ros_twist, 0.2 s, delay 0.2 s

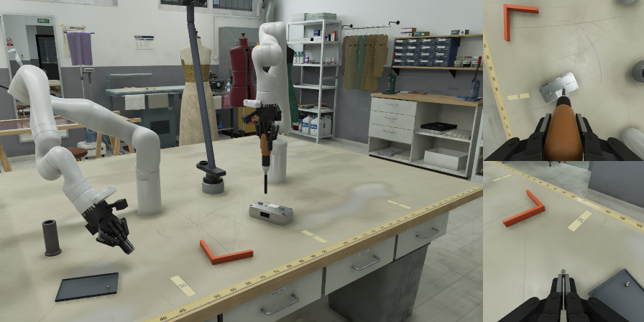R 408 -547 66, 50 43 -76, 65 -76 0, 2. L 365 7 287, 1 0 -100, -99 14 0, 36. Camera 1423 -866 599, -78 56 -27, 58 81 0

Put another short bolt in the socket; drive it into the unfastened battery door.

right_twist: {linear: {x: -0.043, y: 0.217, z: -0.003}, angular: {x: 0.54, y: -0.40, z: 0.64}}
right_gripper: {position: 0.000}
left_twist: {linear: {x: 0.000, y: 0.000, z: 0.000}, angular: {x: 0.00, y: 0.00, z: 0.00}}
left_gripper: {position: 0.020}
